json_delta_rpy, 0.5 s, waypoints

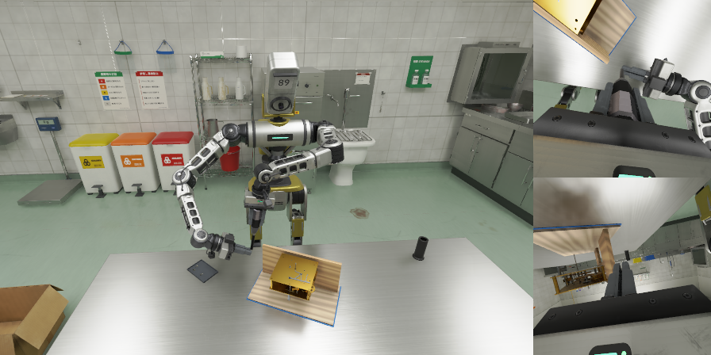R 422 -172 858, 0 92 -40, -100 0 0, 3. L 424 -137 1006, 1 -15 -99, 0 -99 15, 33. Base. Camera 1336 -185 1650, -89 9 -44, 10 99 0

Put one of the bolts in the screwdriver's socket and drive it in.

{"right": {"position": {"x": -0.1, "y": 0.2, "z": 0.4}, "grip": 0.05}, "left": {"position": {"x": 0.3, "y": -1.9, "z": -5.1}, "rotation": {"roll": -0.1, "pitch": 0.0, "yaw": 0.0}, "grip": 0.21}, "base": {"forward": 0.0, "left": -0.1, "turn_left": 0.0}}
